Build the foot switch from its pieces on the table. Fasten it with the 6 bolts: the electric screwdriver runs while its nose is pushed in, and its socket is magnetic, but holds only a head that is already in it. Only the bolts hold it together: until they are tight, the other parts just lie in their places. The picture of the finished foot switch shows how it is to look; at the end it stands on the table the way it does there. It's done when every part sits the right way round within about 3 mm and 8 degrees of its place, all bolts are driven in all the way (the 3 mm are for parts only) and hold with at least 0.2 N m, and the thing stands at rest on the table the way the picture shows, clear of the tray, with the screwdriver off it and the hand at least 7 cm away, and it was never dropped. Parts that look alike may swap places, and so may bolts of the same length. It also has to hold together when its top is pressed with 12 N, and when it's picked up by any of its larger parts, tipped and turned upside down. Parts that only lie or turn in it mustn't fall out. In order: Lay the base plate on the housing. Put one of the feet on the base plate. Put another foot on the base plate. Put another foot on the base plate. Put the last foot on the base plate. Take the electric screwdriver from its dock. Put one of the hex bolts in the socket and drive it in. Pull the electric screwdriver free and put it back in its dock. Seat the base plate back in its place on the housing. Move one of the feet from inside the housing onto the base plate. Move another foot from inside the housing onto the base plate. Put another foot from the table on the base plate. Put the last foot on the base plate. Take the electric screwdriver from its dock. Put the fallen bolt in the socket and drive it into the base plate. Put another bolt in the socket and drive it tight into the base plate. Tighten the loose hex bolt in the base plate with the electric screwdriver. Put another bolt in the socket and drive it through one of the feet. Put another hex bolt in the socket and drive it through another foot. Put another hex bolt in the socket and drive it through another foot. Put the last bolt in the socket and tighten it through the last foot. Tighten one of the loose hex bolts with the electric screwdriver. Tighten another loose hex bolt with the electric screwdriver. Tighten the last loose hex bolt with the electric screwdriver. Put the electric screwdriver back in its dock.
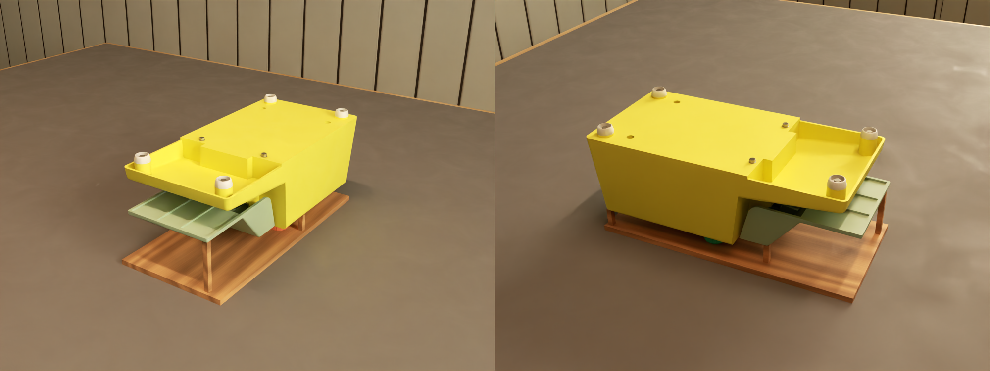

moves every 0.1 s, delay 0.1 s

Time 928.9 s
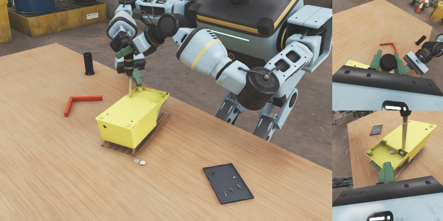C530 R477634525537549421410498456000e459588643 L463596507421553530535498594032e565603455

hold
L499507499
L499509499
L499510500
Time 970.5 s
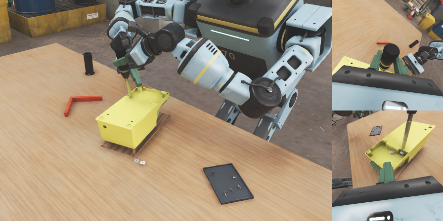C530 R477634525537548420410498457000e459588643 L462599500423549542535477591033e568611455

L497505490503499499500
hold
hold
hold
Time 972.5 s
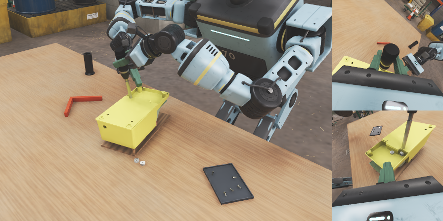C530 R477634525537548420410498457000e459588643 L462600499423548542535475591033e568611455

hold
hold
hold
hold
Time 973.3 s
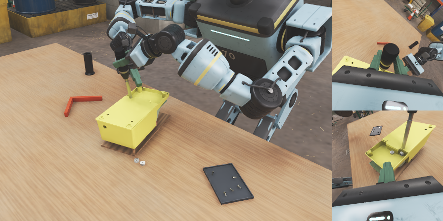C530 R477634525537548420410498457000e459588643 L462600499423548542534476591033e568611455

hold
hold
hold
hold
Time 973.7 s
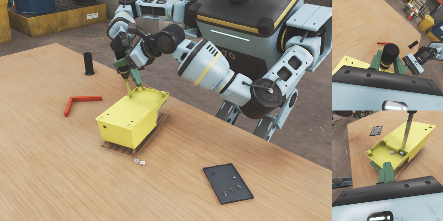C530 R477634525537548420410498457000e459588643 L462600499423548542535476591033e568611455

hold
hold
hold
hold
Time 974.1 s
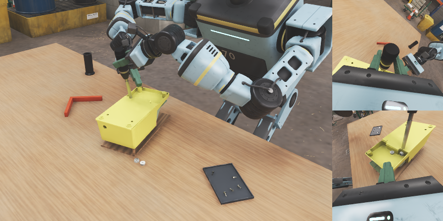C530 R477634525537548420410498457000e459588643 L462600499423548543535475590032e568611455

hold
hold
hold
hold
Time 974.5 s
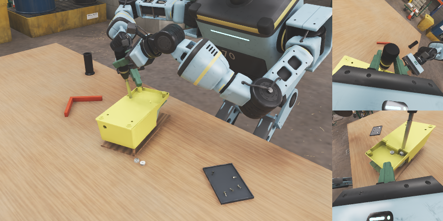C530 R477634525537548420410498457000e459588643 L462600499423548542535475591033e568611455

L496504493502499499500
R501520501 L496505492503499499500
L496505492503498498500
R501519501 L496505491504498498500
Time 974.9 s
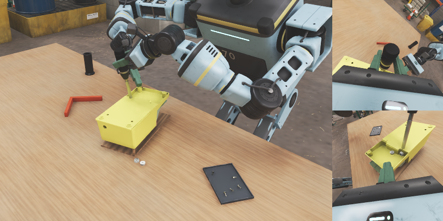C530 R477634525537548420410498457000e459588643 L462600499424548543535474590032e568611455

L496505491
L496505491503499499500
R500519501 L496505491
hold
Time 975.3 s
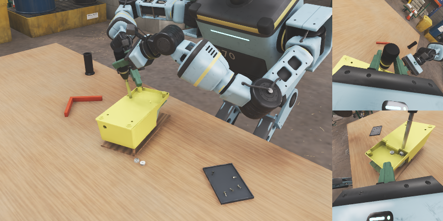C530 R477634525537548420410498457000e459588643 L462600498424548544535473590033e568611455

hold
hold
hold
hold
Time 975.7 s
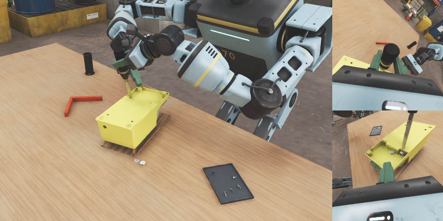C530 R477634525537548420410498457000e459588643 L462600499424547544535473589033e568612455

hold
L496505491502498499500
hold
hold
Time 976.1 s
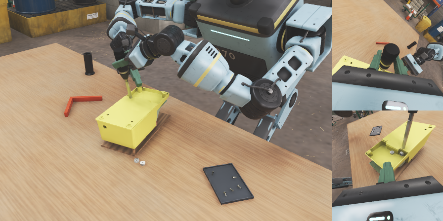C530 R477634525537548420410498457000e459588643 L462600498424548545535472589033e568612455

hold
hold
hold
hold
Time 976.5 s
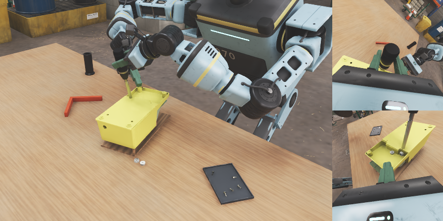C530 R477634525537548420410498457000e459588643 L462600499424547545535472589033e568612455

hold
hold
hold
hold
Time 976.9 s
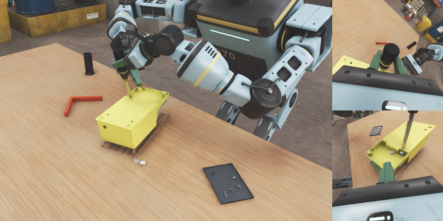C530 R477634525537548420410498457000e459588643 L462600499424547544535472589033e568612455

hold
hold
hold
hold
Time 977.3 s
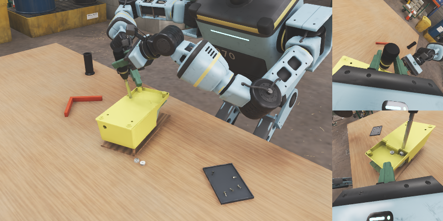C530 R477634525537548420410498457000e459588643 L462600498424547545535472589033e568612455

hold
hold
hold
hold
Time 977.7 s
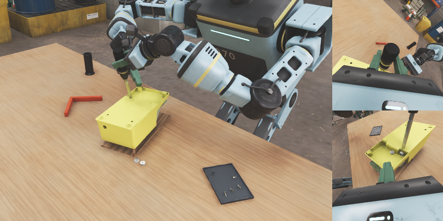C530 R477634525537548420410498457000e459588643 L462600498424547545535472589033e568612455

hold
hold
hold
hold
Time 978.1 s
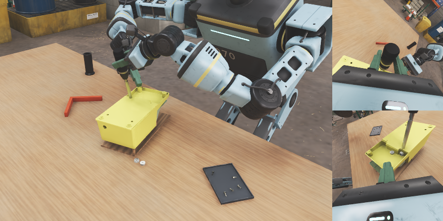C530 R477634525537548420410498457000e459588643 L462600498424547545535472589033e568612455

hold
hold
hold
hold
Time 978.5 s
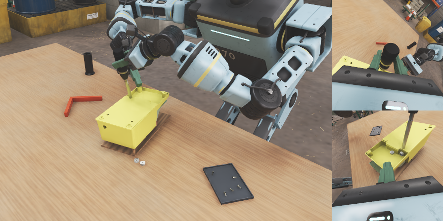C530 R477634525537548420410498457000e459588643 L462600498424547545535472589033e568612455

hold
hold
L497505491
hold
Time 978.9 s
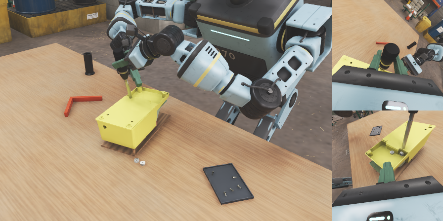C530 R477634525537548420410498457000e459588643 L462600498424547545535472589033e568612455

hold
hold
hold
hold
